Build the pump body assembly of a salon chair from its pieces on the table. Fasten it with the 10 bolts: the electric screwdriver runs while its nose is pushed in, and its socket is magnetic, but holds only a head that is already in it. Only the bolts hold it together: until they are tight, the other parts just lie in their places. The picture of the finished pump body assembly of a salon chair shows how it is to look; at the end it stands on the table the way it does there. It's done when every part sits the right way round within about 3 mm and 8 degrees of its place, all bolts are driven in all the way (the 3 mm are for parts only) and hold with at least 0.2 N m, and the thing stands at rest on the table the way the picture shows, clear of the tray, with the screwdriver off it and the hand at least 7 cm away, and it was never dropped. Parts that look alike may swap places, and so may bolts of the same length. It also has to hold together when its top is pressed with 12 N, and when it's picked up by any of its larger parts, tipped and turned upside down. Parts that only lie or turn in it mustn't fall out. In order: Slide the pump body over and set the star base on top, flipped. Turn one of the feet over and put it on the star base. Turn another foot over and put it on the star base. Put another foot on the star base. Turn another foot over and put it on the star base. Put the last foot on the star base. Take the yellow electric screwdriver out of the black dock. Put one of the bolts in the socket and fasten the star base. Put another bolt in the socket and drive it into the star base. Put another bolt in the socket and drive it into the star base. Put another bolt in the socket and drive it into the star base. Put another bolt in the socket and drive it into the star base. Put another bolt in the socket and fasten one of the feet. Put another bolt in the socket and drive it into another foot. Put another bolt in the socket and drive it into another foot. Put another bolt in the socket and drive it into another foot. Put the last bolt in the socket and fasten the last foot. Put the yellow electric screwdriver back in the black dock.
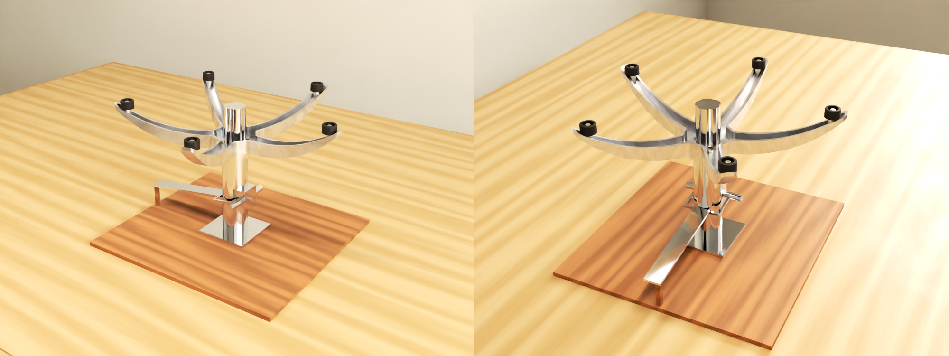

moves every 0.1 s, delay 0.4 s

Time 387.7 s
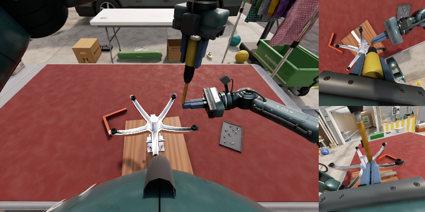C548 R524595335401516501501500600001e618573272 L524553335498600498571500429034e459509302 E500547

L500499500499499500500
L500499500499492500500
L500499500500493500500
R500501500 L500499499500496500500
L500499500
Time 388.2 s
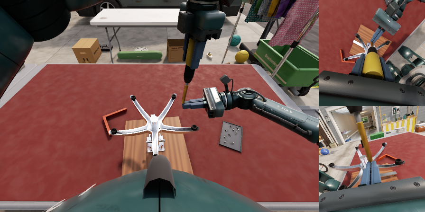C548 R524595335401516501501500600001e618573272 L524553335497600499534500406034e459510303 E500547

hold
R500500500
hold
hold
hold
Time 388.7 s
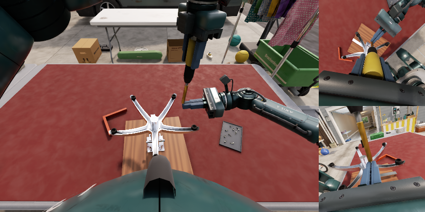C548 R524595335401516501501500600001e618573272 L524553335498600499543500410034e459510303 E500547

hold
hold
hold
hold
hold
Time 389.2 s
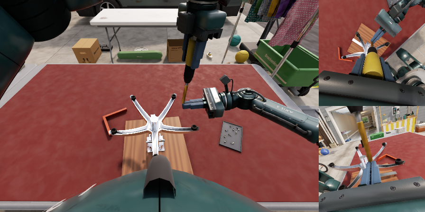C548 R524595335401516501501500600001e618573272 L524553335498600498543500410034e459510303 E500547

hold
hold
hold
hold
hold
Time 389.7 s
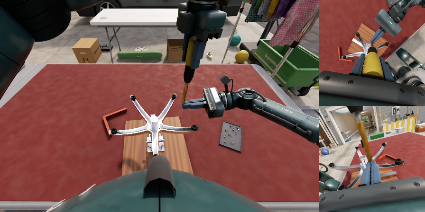C548 R524595335401516501501500600001e618573272 L524553335498600498543500410034e459510303 E500547

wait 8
R500500500500500500515
R500501500500500500509
hold
R500500500
hold
R500500500
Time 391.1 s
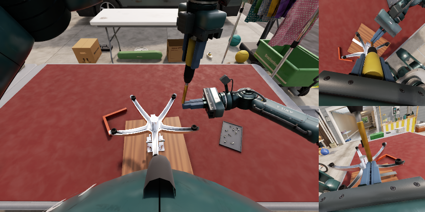C548 R524595335401516501501500600001e618573272 L524553335498600498543500410034e459510303 E500547

R500502500
R500503500
R502503500500500500503
R506502500
R513502500500500499496
R521502500500500497500
R529504501501500494500 L499499499500498500500
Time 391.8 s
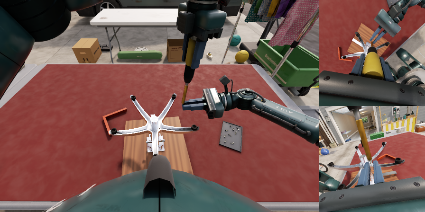C548 R524596335401516501501500600010e617573272 L524553335498600498543499410034e459510303 E500547

R538507503502499490500 L496499499500495500500
R543510504503499486500 L491499499500489500500
R544511505503499481500 L485499499500482500500
R545513506503498478500 L480499499500476500500
R546514508503498477500 L476499499500471500500
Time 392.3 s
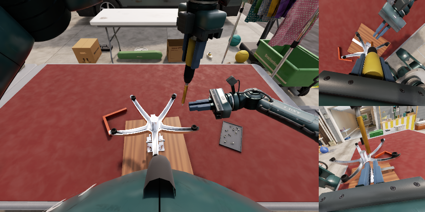C548 R532598335402520501501499600008e620571269 L524553335498600498544499410034e459510303 E500547

R545517508503498476500e505481503 L474499498500468500500
R543519508503497475500 L474499496500466500500e472491496
R539524506503497474500 L473498496500466501500
R535532506503496473500 L473498496500467501500
R532538505503496472500 L473500495500471500500
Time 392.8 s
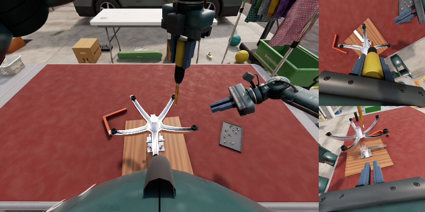C548 R556604338414551501497494600008e625562267 L516553334498600498572500431034e450509304 E500547

R527541503503496471500 L476501494500478500500
R523542502502496471500 L479504493499484500500
R522542502502495473500 L484508492499491500500
R520538502501496476500 L490514494500496500500
R515532502501497480500 L495520496
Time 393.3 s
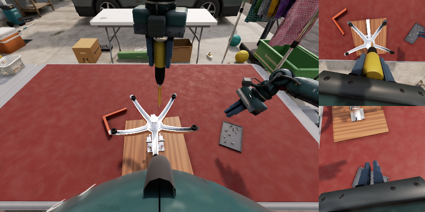C548 R576618341447585500488493599008e625556271 L502553332499600498598500483034e435505301 E500547

R510525502501497485500 L498524498
R506518502500498490500 L500526499
R503511501500499495500 L501523499
L500519499
L499513500
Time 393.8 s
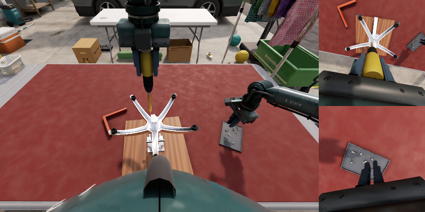C548 R587639342490600500478498598008e620559277 L494559329500600497600500499034e426506300 E500547

R500500499 L499509500
L500504500
hold
hold
hold
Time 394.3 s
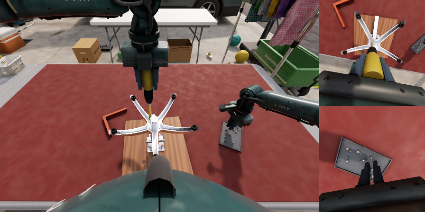C548 R589644343500600500476500597008e618561279 L494571329500600497600500499034e425511302 E500547

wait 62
L501500500
L501500499
L502501498
L502501498
L501502498
L500503499
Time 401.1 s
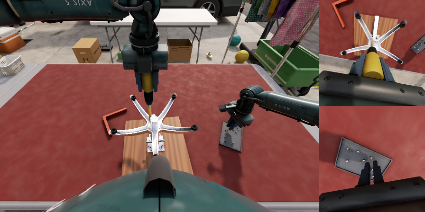C548 R589644342500600500476500597008e618561279 L494572329500600497600500499034e425512302 E500547

L500503500
L500503500
L500499500
hold
hold
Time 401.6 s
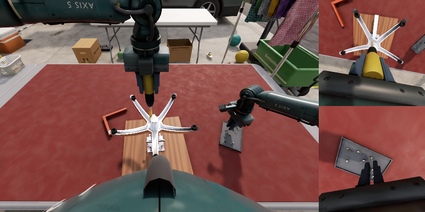C548 R589644342500600500476500597008e618561279 L495573328500600497600500499034e425512302 E500547

hold
hold
hold
hold
hold
hold
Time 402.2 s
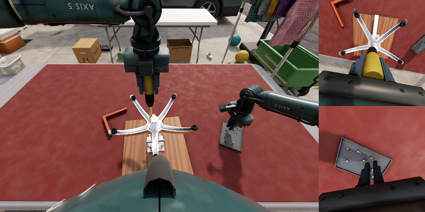C548 R589644342500600500476500597008e618561279 L495574328500600497600500499034e425512303 E500547

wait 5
L500498500
hold
L500498500
hold
L500500500
hold
hold
hold
L500500498
hold
L499500500
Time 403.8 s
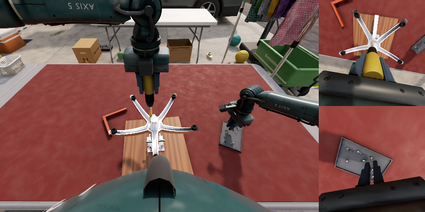C548 R589644342500600500476500597008e618561279 L495574328500600497600500499034e425512303 E500547

hold
L500499501
hold
L500500500
hold
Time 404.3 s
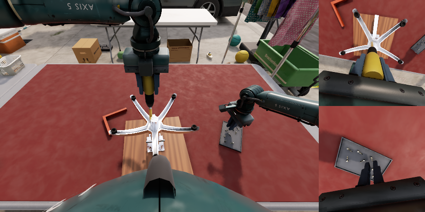C548 R589644342500600500476500597008e618561279 L495574328500600497600500499034e425512303 E500547

L499501500
hold
hold
hold
hold
hold
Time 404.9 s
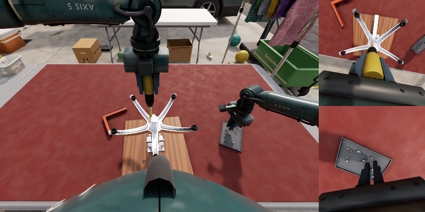C548 R589644342500600500476500597008e618561279 L495574328500600497600500499034e425513303 E500547

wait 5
L500500500
L500499500
L501498501
hold
L501498500
L501500499
hold
L500501500
hold
L500500500
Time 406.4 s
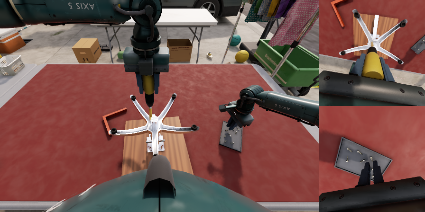C548 R589644342500600500476500597008e618561279 L495574328500600497600500499034e425512303 E500547

L500500499
L499500500
hold
L500500500
L501499499
hold
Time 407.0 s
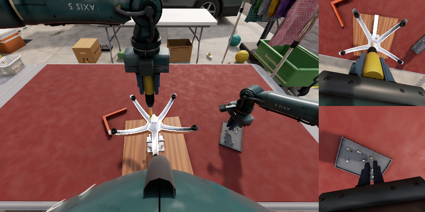C548 R589644342500600500476500597008e618561279 L495574328500600497600500499034e425513303 E500547

L500499500
hold
hold
hold
hold
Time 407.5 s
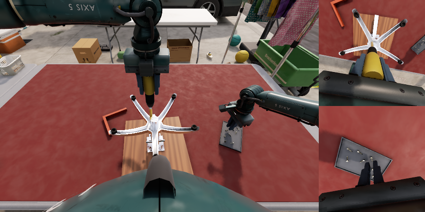C548 R589644342500600500476500597008e618561279 L495574328500600497600500499034e425513303 E500547

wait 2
L500500500
L500501500
L500502500
L500502500
L500502500
L500503499
L500503499
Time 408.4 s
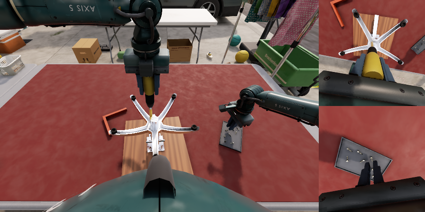C548 R589644342500600500476500597008e618561279 L495575328500600497600500499034e425513303 E500547

L500499500
hold
L500499500
hold
hold
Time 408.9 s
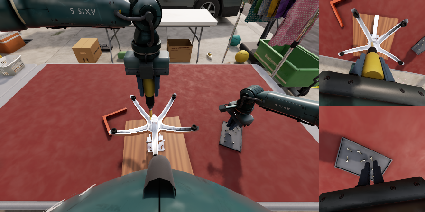C548 R589644342500600500476500597008e618561279 L495576328500600498600500499034e425513303 E500547

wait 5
L500501499
L500503499
L500505499
hold
hold
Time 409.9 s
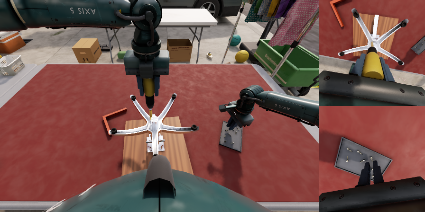C548 R589644342500600500476500597008e618561279 L495576328500600497600500499034e425513303 E500547

hold
hold
hold
L499504500
hold
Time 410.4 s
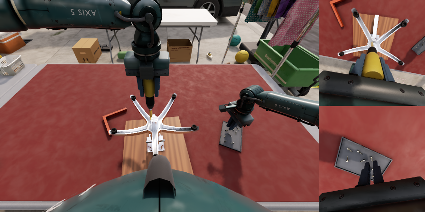C548 R589644342500600500476500597008e618561279 L495576328500600498600500499034e425514303 E500547

hold
hold
hold
L500504500
hold
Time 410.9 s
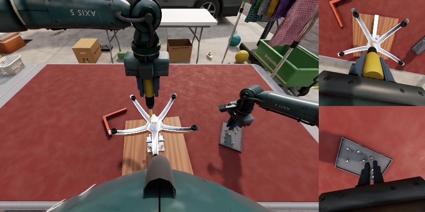C548 R589644342500600500476500597008e618561279 L495576328500600498600500499034e425514303 E500547

hold
hold
hold
hold
L500504499
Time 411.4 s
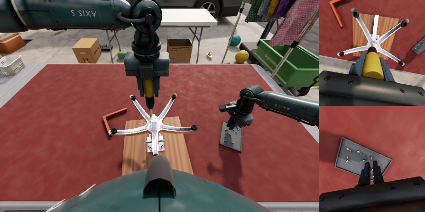C548 R589644342500600500476500597008e618561279 L495577328500600498600500499034e425514303 E500547

hold
hold
hold
L499504500
hold
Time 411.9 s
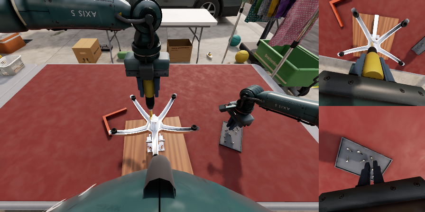C548 R589644342500600500476500597008e618561279 L495577328500600498600500499034e425514303 E500547

hold
hold
hold
L500504500
hold
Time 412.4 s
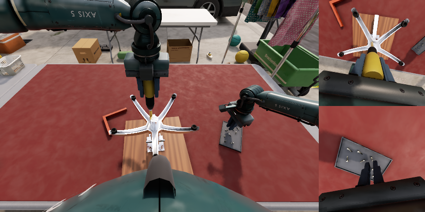C548 R589644342500600500476500597008e618561279 L495577328500600498600500499034e425514303 E500547

hold
hold
hold
L500504500
hold
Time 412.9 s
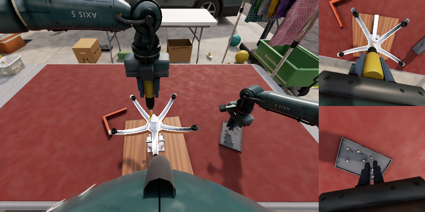C548 R589644342500600500476500597008e618561279 L495577328500600498600500499034e425514303 E500547

hold
hold
hold
L499504499
hold
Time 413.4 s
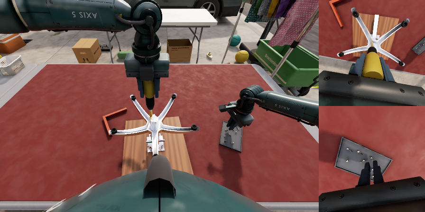C548 R589644342500600500476500597008e618561279 L495577328500600497600500499034e425514303 E500547

hold
hold
L500504500
hold
hold
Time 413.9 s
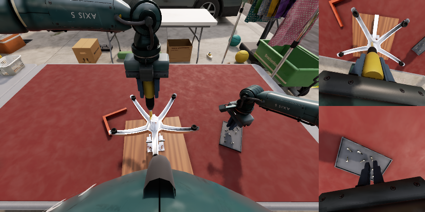C548 R589644342500600500476500597008e618561279 L495578328500600498600500499034e425514303 E500547

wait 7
Le494552512
hold
hold
hold
hold
hold
hold
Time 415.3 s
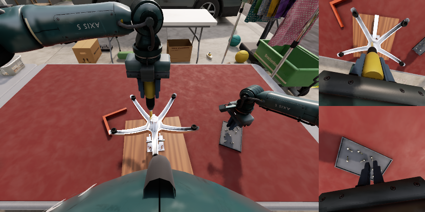C548 R589644342500600500476500597008e618561279 L495577328499600498600501499034e424526306 E500547

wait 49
R500502500 L500503500
R500504501 L500501500
R500508501 L500499500
R500511501500499500500 L500497500
R501511500 L501496500
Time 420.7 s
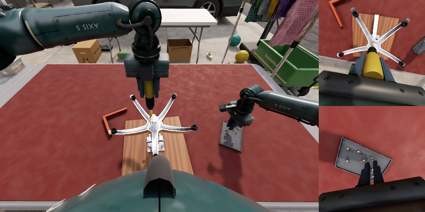C548 R589644342500600500476500597008e618561279 L495577328500600498600500499034e424527306 E500547

R501509500 L501495500
R501507500 L501494500
hold
hold
hold
